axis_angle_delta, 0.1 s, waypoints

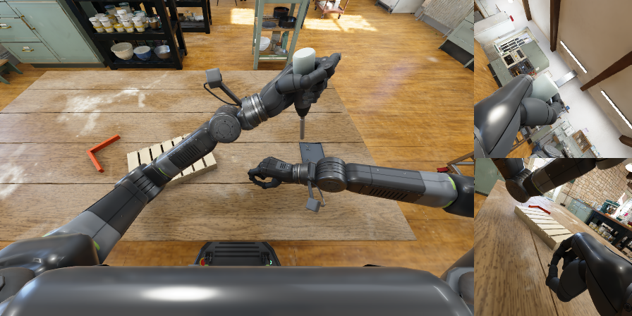R 315 -62 831, -2 47 -88, 47 78 40, 0, tips 18 41 105, 20 54 107, 7 45 63, -10 43 56, -22 42 51. L 349 -171 1179, -49 -79 37, -87 42 -24, 0, tips 35 -63 103, 20 -36 69, 5 -35 69, -9 -31 65, -21 -29 64. Base. Head 0 53. Camera 103 -2 1324, 53 0 -85, 0 -100 0

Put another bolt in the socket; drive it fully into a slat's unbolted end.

right position: 1.0 0.2 0.5; rotation: 0.66 0.41 -0.64 13.5; gripper: 0.0; thumb: 0.1 0.5 -0.2; index: 0.1 -0.4 -0.3; middle: 0.0 0.0 0.1; ring: 0.0 0.0 0.1; little: 0.1 0.0 0.0
left position: 0.1 0.1 0.0; rotation: 0.94 0.32 0.08 1.0; thumb: -0.1 -0.3 -0.1; index: 0.1 -0.9 -1.4; middle: 0.0 -1.2 -1.1; ring: -0.2 -1.3 -1.2; little: -0.1 -1.1 -1.6
base: 0.0 0.0 0.0
head: 0.2 0.0
